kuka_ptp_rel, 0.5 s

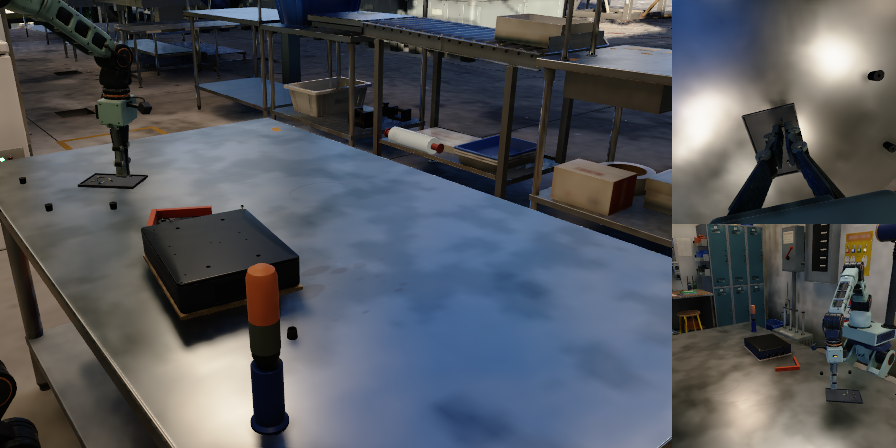R joints -25 51 1 74 3 56 67, 566 276 44, -4 3 -100, -67 -74 1, 6. Torso joints 281. Base. Camera 83 -1298 532, 55 74 -38, 80 -59 -1

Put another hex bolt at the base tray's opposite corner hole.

PTP_REL {A1 19.25, A2 -3.34, A3 6.14, A4 6.66, A5 10.58, A6 6.72, A7 -15.89}
GRIP(0.1)
